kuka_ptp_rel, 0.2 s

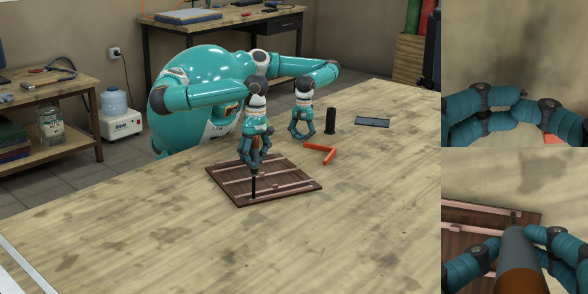R joints 113 74 -63 82 -87 102 -46, 591 -315 156, 4 -4 -100, -15 -99 3, 19, tips 0 -19 144, 12 17 146, -12 19 146. L joints 88 72 -53 132 -94 94 90, 394 184 15, 0 -1 -100, 98 18 0, 0, tips 0 6 128, 12 -4 130, -12 -4 130. Torso joints 332. Base. Camera 1507 -1330 813, -66 63 -41, 69 72 -1

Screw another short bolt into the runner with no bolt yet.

R: PTP_REL {A1 -0.36, A2 -0.11, A3 -0.11, A4 0.04, A5 -0.08, A6 -0.31, A7 0.03}
R: GRIP(4.8)
L: PTP_REL {A1 0.60, A2 1.57, A3 2.34, A4 0.09, A5 3.03, A6 -1.78, A7 -7.63}
L: SET_thumb({thumb_x 0.0, thumb_y 0.1, thumb_z 1.1})
SET_torso({t1 2.4})
